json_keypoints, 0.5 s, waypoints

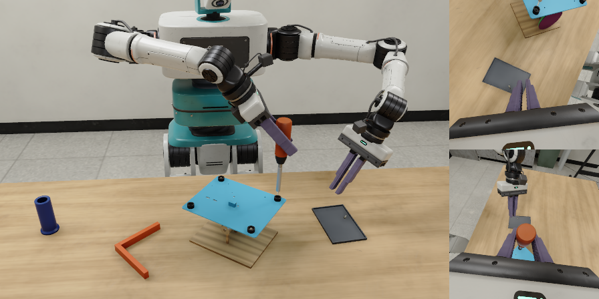R 525 143 1032, -1 64 -77, 100 0 0, 37. L 453 310 850, 0 -40 -92, -77 -58 25, 10. Base. Camera 1355 -82 1503, -86 8 -50, 9 100 0
{"right": {"points": [525.3, 65.9, 1124.3, 496.1, 142.8, 1032.4, 553.2, 143.1, 1032.1]}, "left": {"points": [453.7, 358.0, 960.1, 441.8, 301.5, 853.8, 464.9, 318.9, 846.2]}, "base": [0.0, 0.0, 0.000]}

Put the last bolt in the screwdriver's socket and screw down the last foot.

{"right": {"points": [525.0, 65.3, 1121.0, 500.5, 142.2, 1029.0, 548.3, 142.4, 1028.9]}, "left": {"points": [468.2, 342.8, 943.3, 459.3, 330.4, 823.3, 477.5, 354.1, 823.3]}}
